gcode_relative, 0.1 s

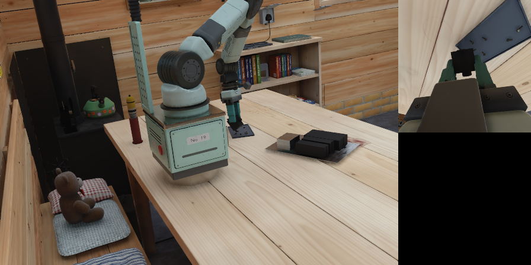R 299 240 81, -3 -19 -98, 77 62 -14, 38. Camera -417 -1296 622, 32 89 -33, 92 -37 -11

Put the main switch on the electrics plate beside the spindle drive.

G91 G1 X17.6 Y-17.2 Z1.0 A-3.7 B-3.0 C-0.7 S0.0
